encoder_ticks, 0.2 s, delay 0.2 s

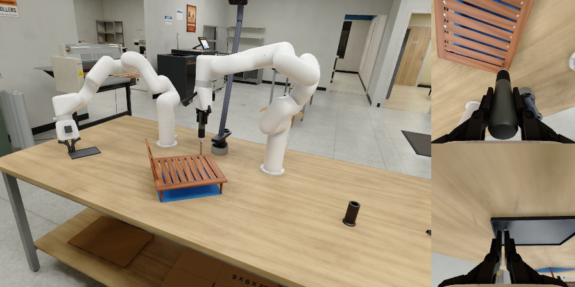R joints 99 -37 -145 109 0 48 68, 446 -680 36, 18 33 -93, -88 47 0, 4. L joints -67 29 136 128 -21 74 49, 251 3 278, 2 -1 -100, -50 -86 0, 31. Camera 1315 540 646, -85 -37 -38, -42 91 5
3171,1628,401,3290,2048,2592,2816,4,1289,2379,3594,3502,1804,2895,2602,31

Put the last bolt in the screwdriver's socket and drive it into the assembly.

3161,1634,403,3300,2051,2594,2812,9,1289,2379,3594,3502,1803,2895,2602,0
